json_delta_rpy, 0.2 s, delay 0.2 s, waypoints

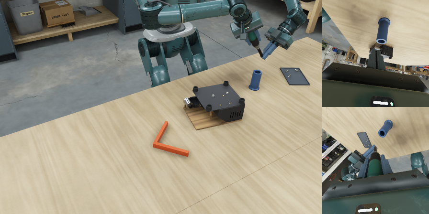R 484 46 243, 0 61 -79, -51 -68 -53, 30. L 484 131 146, -1 -71 -70, 100 -1 0, 2. Base. Camera 1260 -852 794, -67 40 -63, 51 86 0

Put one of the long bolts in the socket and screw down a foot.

{"right": {"position": {"x": 0.4, "y": -0.8, "z": 1.1}, "rotation": {"roll": -0.7, "pitch": -0.2, "yaw": -0.1}, "grip": 0.00}, "left": {"position": {"x": -0.2, "y": 0.1, "z": -0.7}, "rotation": {"roll": 0.3, "pitch": -0.4, "yaw": -0.2}, "grip": 0.16}, "base": {"forward": 0.0, "left": 0.6, "turn_left": 0.0}}
